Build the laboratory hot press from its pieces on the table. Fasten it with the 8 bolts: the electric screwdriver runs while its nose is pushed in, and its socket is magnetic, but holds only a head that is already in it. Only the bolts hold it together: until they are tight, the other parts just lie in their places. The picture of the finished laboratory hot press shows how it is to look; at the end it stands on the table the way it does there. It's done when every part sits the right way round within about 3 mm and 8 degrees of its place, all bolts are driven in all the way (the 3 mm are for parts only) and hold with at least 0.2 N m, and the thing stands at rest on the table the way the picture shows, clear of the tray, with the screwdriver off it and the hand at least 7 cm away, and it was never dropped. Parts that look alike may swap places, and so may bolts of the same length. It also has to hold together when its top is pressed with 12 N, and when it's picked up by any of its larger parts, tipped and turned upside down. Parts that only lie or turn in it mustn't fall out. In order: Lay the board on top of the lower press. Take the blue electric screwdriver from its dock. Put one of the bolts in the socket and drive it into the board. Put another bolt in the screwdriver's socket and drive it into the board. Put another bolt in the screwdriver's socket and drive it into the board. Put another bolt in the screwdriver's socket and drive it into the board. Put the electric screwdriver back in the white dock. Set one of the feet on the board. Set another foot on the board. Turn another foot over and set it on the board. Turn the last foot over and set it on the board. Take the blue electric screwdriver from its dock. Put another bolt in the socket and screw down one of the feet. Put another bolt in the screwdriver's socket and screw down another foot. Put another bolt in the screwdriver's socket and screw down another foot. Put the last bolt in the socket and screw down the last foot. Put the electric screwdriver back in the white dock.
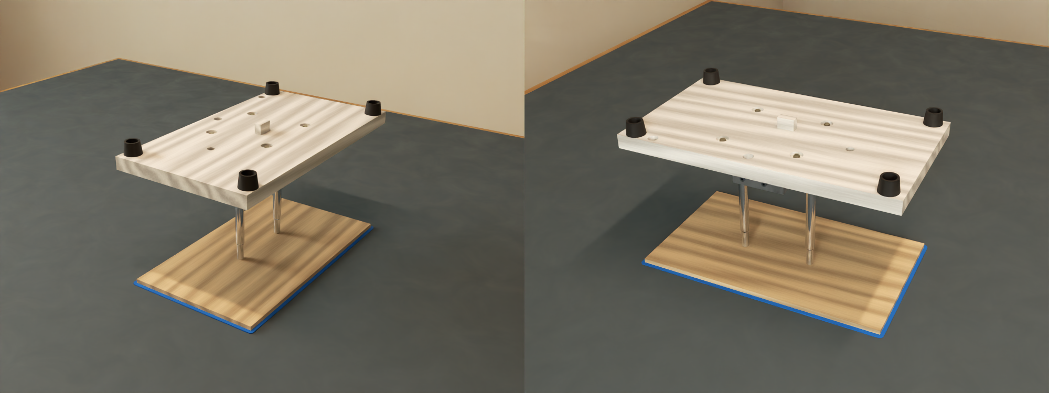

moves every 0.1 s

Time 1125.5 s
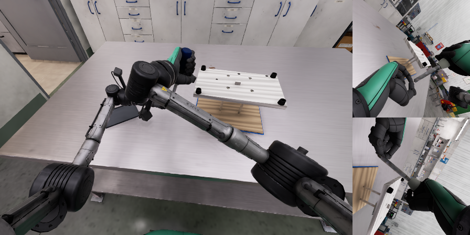C549 R515564350590532530468503595000t535564603i520539566m505537566r491534562l477532559e551575280 L493594347574505433433490426000t519459606i519447608m507455563r490457556l478458551e434589278 E507539

hold
hold
Ri500508491
Rm499509495
hold
hold
hold
hold
Rl501508490
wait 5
Rm500508495 Lt500498499i500502499
Lt500501500i500499500
hold
Lt500502500i500498500
Lt500503500i500497500
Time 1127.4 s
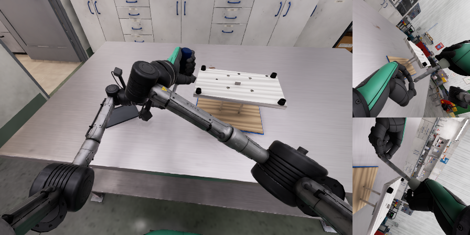C549 R515564350590532530468503595000t535564603i520539566m505537566r491534562l478533559e551575280 L493594347574505433433490426000t519461606i519445607m507455563r490457556l478458551e434589278 E507539

Lt500504500i499496500
Lt499504500i499495500m500501505r500502504l500502504
Lt499503500m500502507l500501503
Lm500502507r500502506l501502505
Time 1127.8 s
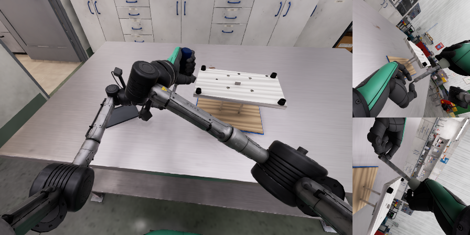C549 R515564350590533530468503595000t535564603i520539566m505537566r491534562l478533559e551575280 L493594347574505433433490426002t518465606i518440607m507456567r490458559l478459553e434589278 E507539

Rr499509495 Lt500502500m500500506l500500503
R502491500500498500500e505495503 Lm500500502r500500504l500500503
R506478502500495499500i501508491 Lt500501501m500500502r500500502l500500502
R512466504500491499500 Lm500500502r500501503l501501503
